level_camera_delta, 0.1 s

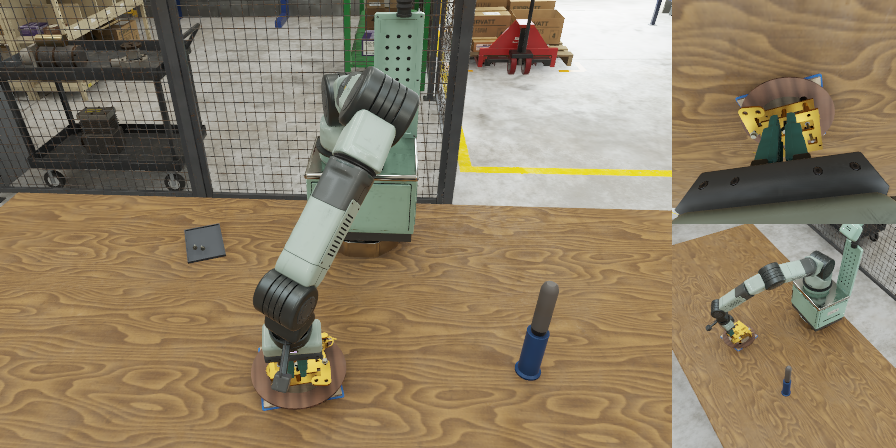R -93 731 607, -2 97 24, -100 0 -7, 11. Camera 806, -2 57 82, 100 3 0

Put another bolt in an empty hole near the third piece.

R500502500500500500489
